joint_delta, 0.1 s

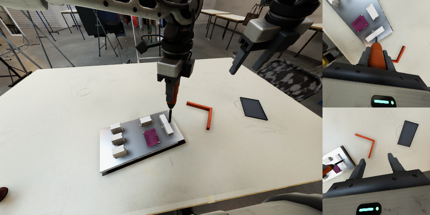R joints 104 67 -71 115 -84 112 47, 394 -312 266, 22 -9 -97, -1 -100 9, 65. L joints 122 -2 -105 83 -56 79 -47, 381 -86 200, 0 -1 -100, 82 -57 0, 34. Torso joints 304. Base. Head -8 46. Camera 120 -12 418, 69 -10 -72, -15 -99 0

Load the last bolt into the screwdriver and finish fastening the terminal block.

L500503499505498498502466
